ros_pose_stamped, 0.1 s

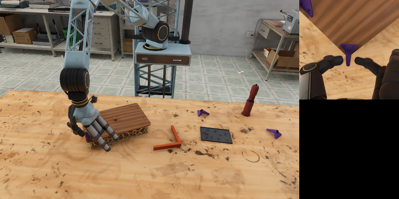R 761 -244 88, -1 -1 -100, 28 96 -1, 30, tips 0 -28 157, 30 122 159, 0 25 160, -30 115 165. Camera 1359 60 702, -83 -6 -56, -8 100 2
pose: {position: {x: 0.7606, y: -0.2445, z: 0.0876}, orientation: {x: -0.141, y: -0.990, z: 0.003, w: 0.002}}
gripper: {position: 0.0300}
thumb: {thumb_x: 0.0000, thumb_y: -0.0282, thumb_z: 0.1573}
index: {index_x: 0.0303, index_y: 0.1222, index_z: 0.1593}
middle: {middle_x: 0.0000, middle_y: 0.0251, middle_z: 0.1602}
ring: {ring_x: -0.0303, ring_y: 0.1149, ring_z: 0.1653}

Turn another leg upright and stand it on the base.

gripper: {position: 0.0301}
thumb: {thumb_x: 0.0000, thumb_y: -0.0284, thumb_z: 0.1578}
index: {index_x: 0.0303, index_y: 0.1238, index_z: 0.1578}
middle: {middle_x: 0.0000, middle_y: 0.0254, middle_z: 0.1601}
ring: {ring_x: -0.0303, ring_y: 0.1192, ring_z: 0.1621}
